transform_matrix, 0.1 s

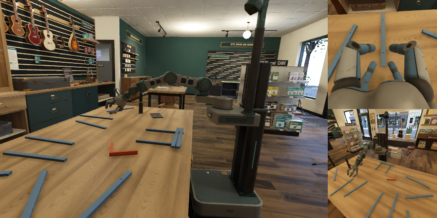R 932 -53 88, 76 -18 -63, -59 -59 -55, 56, tips 0 -37 158, 37 0 158, 0 38 158, -38 0 158. Base. Camera 474 1295 398, 2 -98 -21, -100 -3 4
matrix: 0.274 -0.595 0.756 0.932 -0.787 -0.590 -0.180 -0.053 0.553 -0.546 -0.630 0.088; gripper: 0.056; thumb: 0.000 -0.037 0.158; index: 0.037 0.000 0.158; middle: 0.000 0.038 0.158; ring: -0.038 0.000 0.158
base: 0.000 0.000 0.000

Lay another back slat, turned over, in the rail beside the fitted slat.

matrix: 0.274 -0.595 0.756 0.932 -0.787 -0.590 -0.180 -0.053 0.553 -0.546 -0.630 0.086; index: 0.038 0.000 0.158
